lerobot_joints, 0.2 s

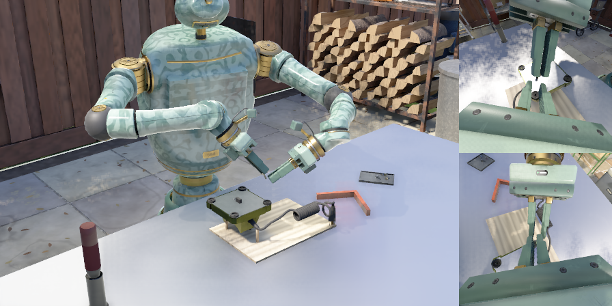R joints 93 34 -83 106 -122 62 -36, 551 -10 957, 33 59 -74, 93 -7 36, 7. L joints 82 27 -72 71 145 -79 115, 568 15 934, -17 -82 -55, -90 36 -26, 15. Torso joints 254. Base. Camera 1804 -674 1623, -84 38 -40, 42 91 -2
{"right_j1.pos": 92.6, "right_j2.pos": 34.4, "right_j3.pos": -82.9, "right_j4.pos": 106.4, "right_j5.pos": -122.2, "right_j6.pos": 61.6, "right_j7.pos": -35.5, "right_grip.pos": 6, "left_j1.pos": 82.1, "left_j2.pos": 26.7, "left_j3.pos": -72.3, "left_j4.pos": 71.5, "left_j5.pos": 145.2, "left_j6.pos": -78.7, "left_j7.pos": 114.5, "left_grip.pos": 14, "t1.pos": 254.3, "forward.pos": 0.0, "left.pos": 0.0, "turn_left.pos": 0.0}

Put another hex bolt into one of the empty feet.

{"right_j1.pos": 93.9, "right_j2.pos": 35.8, "right_j3.pos": -83.6, "right_j4.pos": 103.5, "right_j5.pos": -116.4, "right_j6.pos": 64.8, "right_j7.pos": -41.8, "right_grip.pos": 0, "left_j1.pos": 82.8, "left_j2.pos": 29.9, "left_j3.pos": -72.9, "left_j4.pos": 72.9, "left_j5.pos": 145.7, "left_j6.pos": -81.0, "left_j7.pos": 116.1, "left_grip.pos": 14, "t1.pos": 254.4, "forward.pos": 0.1, "left.pos": 0.0, "turn_left.pos": 0.0}
